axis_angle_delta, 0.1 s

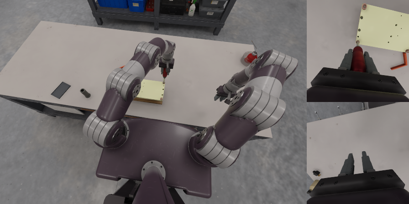R 426 -370 215, -1 1 -100, 0 100 1, 27. L 567 13 238, -3 0 -100, 0 100 0, 34. Base. Camera 0 7 988, 39 6 -92, 16 -99 0

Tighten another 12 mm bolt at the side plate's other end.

right position: 0.0 0.0 0.0
left position: 0.0 0.0 -0.5; rotation: 0.88 -0.48 0.01 0.2; gripper: 2.4
